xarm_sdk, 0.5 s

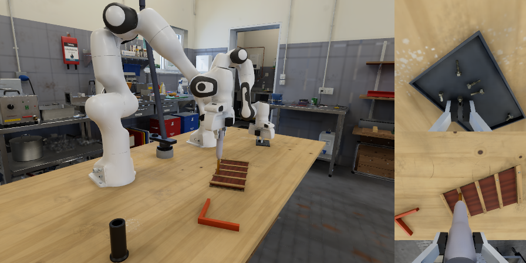R 409 -75 215, 0 0 -100, 0 100 0, 34. L 328 651 16, 0 0 -100, 97 -24 0, 6. Camera 904 -931 464, -57 79 -23, 81 59 2
right.set_servo_cartesian([409.3, -75.0, 214.5, 180.0, 0.2, 179.8])
right.set_gripper_position(366)
left.set_servo_cartesian([327.5, 651.1, 16.1, -180.0, -0.1, 76.4])
left.set_gripper_position(64)

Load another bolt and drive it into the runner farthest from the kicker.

right.set_servo_cartesian([408.4, -75.6, 209.1, 179.9, 0.3, 179.8])
right.set_gripper_position(261)
left.set_servo_cartesian([327.6, 651.3, 15.9, -180.0, -0.1, 76.4])
left.set_gripper_position(0)
